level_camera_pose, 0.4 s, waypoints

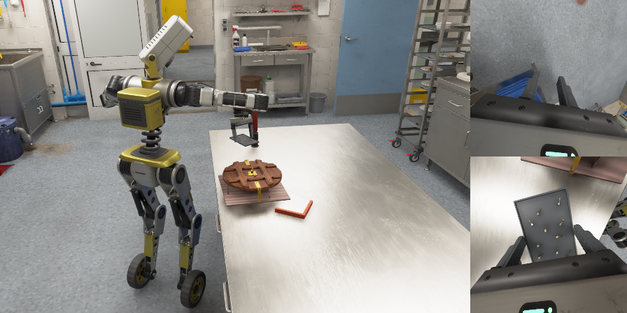R 36 794 1951, 15 97 -21, -81 -1 -58, 96. L -462 793 2346, 13 94 31, 39 -34 86, 35. Base. Camera 926, -1 42 91, 100 1 0
R509698738515597479419499442096 L384698837513594531539466586035 B500500500

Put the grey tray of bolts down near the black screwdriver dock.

R497713745516596479419500441089 L384698837514594531539466586035
